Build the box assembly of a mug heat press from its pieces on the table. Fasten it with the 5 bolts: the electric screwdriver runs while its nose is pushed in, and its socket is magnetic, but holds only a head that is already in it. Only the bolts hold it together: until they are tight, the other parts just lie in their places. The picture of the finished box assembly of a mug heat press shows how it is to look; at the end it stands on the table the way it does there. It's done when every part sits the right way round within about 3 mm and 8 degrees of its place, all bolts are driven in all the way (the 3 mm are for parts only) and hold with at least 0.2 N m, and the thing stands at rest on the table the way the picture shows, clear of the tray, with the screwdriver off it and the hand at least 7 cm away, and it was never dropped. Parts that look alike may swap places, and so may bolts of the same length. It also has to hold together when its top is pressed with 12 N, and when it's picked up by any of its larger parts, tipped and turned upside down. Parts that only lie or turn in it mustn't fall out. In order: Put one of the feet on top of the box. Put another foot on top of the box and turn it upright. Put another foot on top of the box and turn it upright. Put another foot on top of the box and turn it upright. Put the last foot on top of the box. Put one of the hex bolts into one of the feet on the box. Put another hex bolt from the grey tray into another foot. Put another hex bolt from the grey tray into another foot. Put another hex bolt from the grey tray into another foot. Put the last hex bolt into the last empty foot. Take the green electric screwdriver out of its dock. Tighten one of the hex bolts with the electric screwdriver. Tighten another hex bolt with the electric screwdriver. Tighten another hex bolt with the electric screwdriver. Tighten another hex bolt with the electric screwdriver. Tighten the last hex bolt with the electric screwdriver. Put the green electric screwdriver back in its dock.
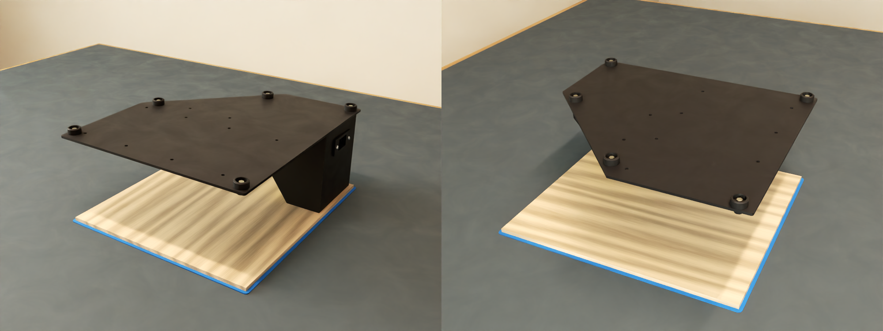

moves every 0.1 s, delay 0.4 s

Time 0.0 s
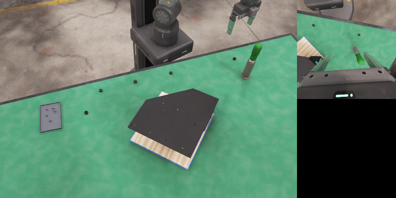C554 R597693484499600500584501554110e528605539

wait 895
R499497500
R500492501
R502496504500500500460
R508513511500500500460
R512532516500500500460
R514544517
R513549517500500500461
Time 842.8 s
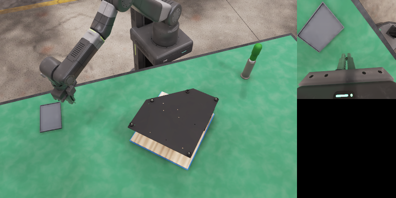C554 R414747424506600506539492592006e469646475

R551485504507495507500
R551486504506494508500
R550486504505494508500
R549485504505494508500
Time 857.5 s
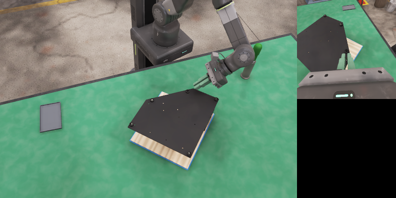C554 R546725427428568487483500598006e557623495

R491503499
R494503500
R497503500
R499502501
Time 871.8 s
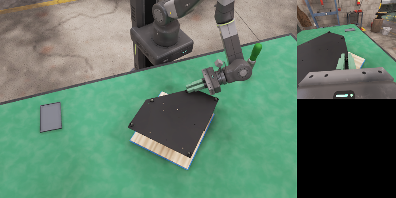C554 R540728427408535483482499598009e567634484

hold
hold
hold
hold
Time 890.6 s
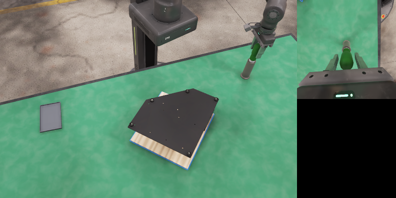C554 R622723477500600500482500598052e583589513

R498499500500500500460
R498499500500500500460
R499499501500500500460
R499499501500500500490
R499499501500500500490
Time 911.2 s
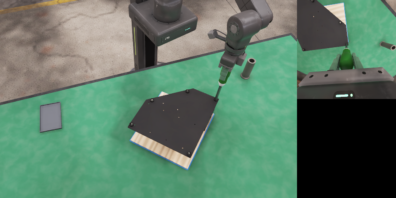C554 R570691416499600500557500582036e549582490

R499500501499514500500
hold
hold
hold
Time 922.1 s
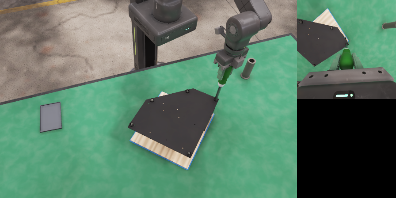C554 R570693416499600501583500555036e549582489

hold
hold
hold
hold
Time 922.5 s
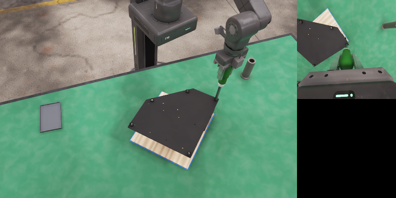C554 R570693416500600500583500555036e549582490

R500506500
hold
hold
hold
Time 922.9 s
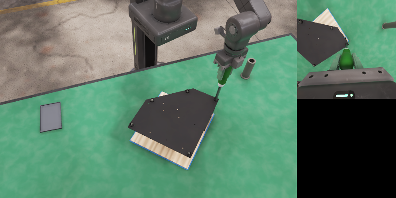C554 R570693416500600500583500555036e549582490

hold
hold
hold
hold
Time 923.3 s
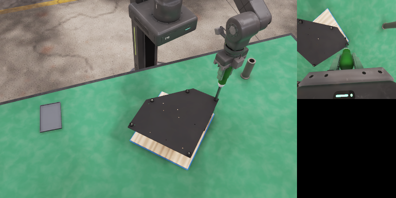C554 R570693416500600501583500555036e549582489

R499506501
hold
hold
hold
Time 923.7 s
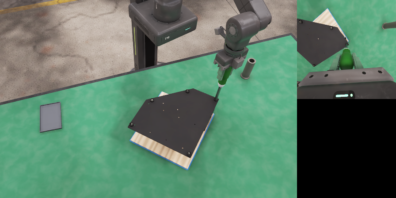C554 R570693416500600501583500555036e549582489

hold
hold
hold
hold
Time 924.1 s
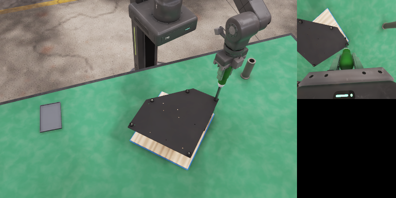C554 R570693416500600500583500555036e549582489

R500506501
hold
hold
hold
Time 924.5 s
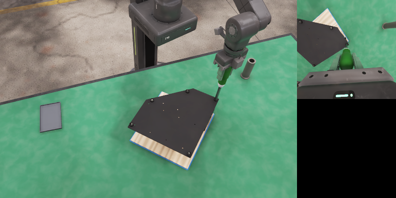C554 R570693416500600501583500555036e549582489

hold
hold
hold
hold
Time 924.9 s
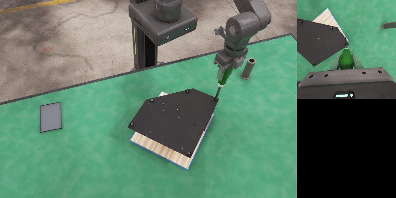C554 R570693416500600500583500555036e549582489

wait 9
R499503500
R499498500
R498489497
R495480492
R488476480
R482481468
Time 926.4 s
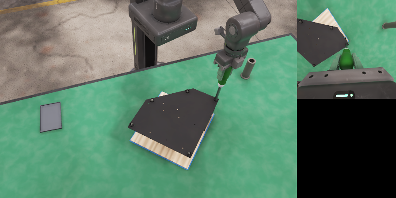C554 R570693416500600500583500555036e549582489

R478491460499500500500
R477497457
R476498457498501500500
R476498457
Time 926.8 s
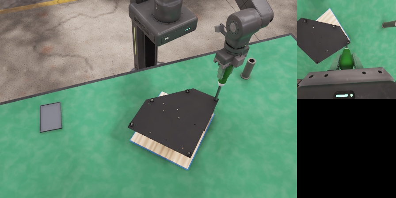C554 R568687412499600500584500555036e547582489

R476498458
R476499458
R476499458498500500500
R476499458
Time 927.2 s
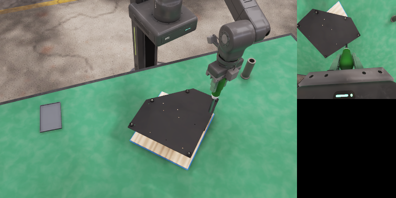C554 R558685393499600499584501555036e544589478

R478498461
R481499465
R485499472
R488499478499500500500
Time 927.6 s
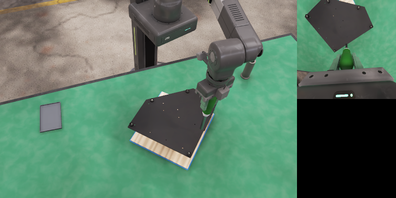C554 R548685375500600498584501554036e541600465

R492498485
R495498492
R498498497
hold
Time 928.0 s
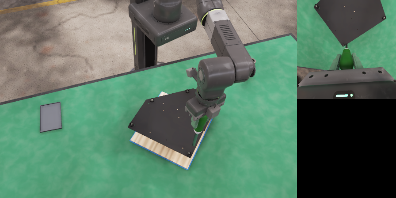C554 R539685358500600498584502554036e538617451

R500498501
hold
hold
hold
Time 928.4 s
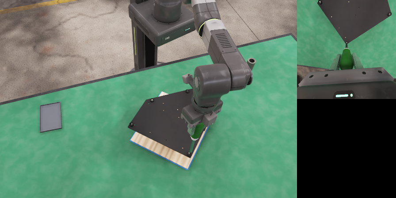C554 R537685354500600497584502554036e537620449

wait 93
R500500503
R500502504
R499505504
R499507505
R499507504
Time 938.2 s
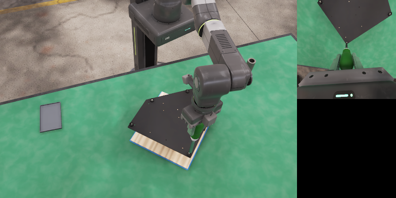C554 R537685354500600497584502554036e537620449

R500505503
R500503502
R500501502
hold
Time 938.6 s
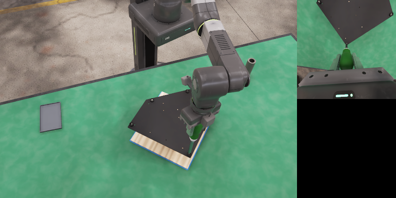C554 R536688355500600497584502554036e537619449

hold
hold
hold
hold
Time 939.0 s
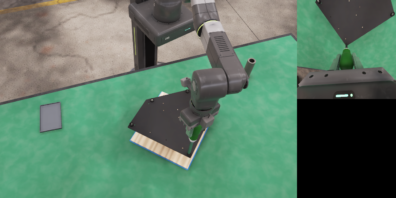C554 R536690355500600497584502554036e537619449

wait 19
R501499501
hold
R501500502
R501501502
R501502502499501500500
R500502502499509500500
R500500502500516500500
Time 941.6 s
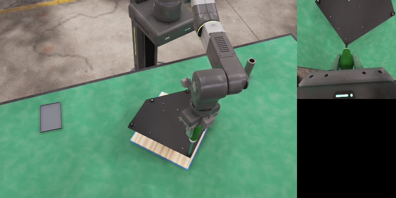C554 R536690355500600497584502554036e537620449

R500501501500519499500
R500501501500520499500
R500501502500520499500
R501500502500519500500
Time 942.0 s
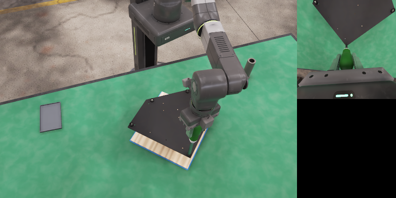C554 R536691355500600496588502547036e537619449

R501500502500519500500
R500501502500520499500
R500501502500520499500
R500501501501520499500
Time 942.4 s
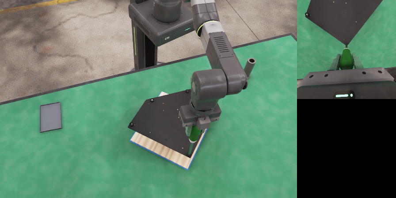C554 R536691355500600497599501516036e537619449

R501501501501519500500
R500501502500519500500
R500500503500520499500
R500500502500520499500
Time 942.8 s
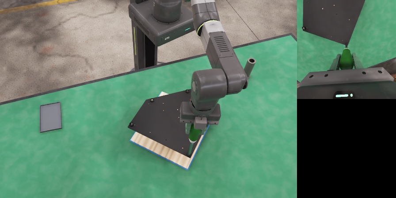C554 R536691355500600496600500490036e537619450

R500501501500520499500
R501501502500518500500
R501501502500511500500
hold
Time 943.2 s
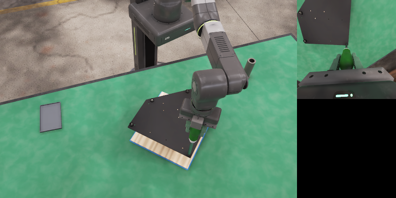C554 R537691355500600497593499462036e537619449

hold
hold
hold
hold
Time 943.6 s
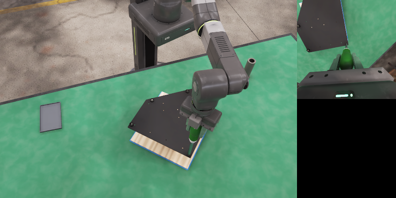C554 R537691355499600496583499444036e537619449

hold
hold
hold
hold
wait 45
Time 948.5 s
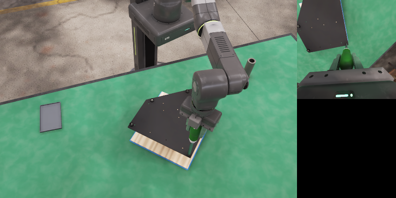C554 R537691355499600496583498444036e537619449

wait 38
R500500502
R501498503
hold
R501498503
hold
hold
hold
hold
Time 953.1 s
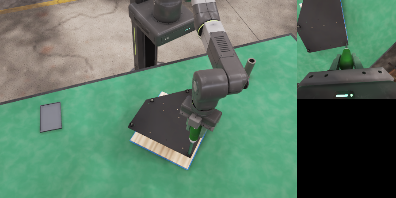C554 R537691356499600497583499444036e537619450

hold
hold
hold
hold
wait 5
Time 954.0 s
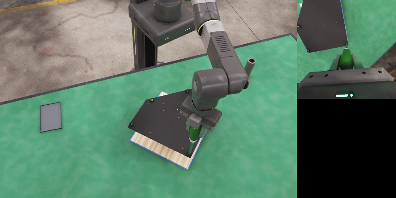C554 R537691356499600497583499444036e537618450

hold
hold
hold
hold
hold
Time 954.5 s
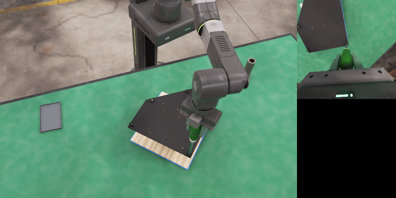C554 R537691356499600497583499444036e537618450

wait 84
R501498501
hold
hold
hold
R500499502
hold
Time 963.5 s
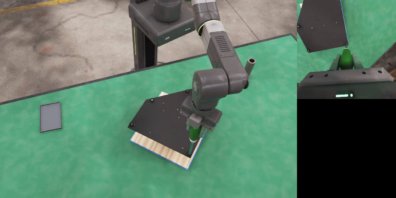C554 R537691356499600497583499444036e537619450

R500499501
R500500501500497500500
R500500501500491500500
R500500502500485500500
R501500502500482501500
R501500502500485501500
R501499501500499500500
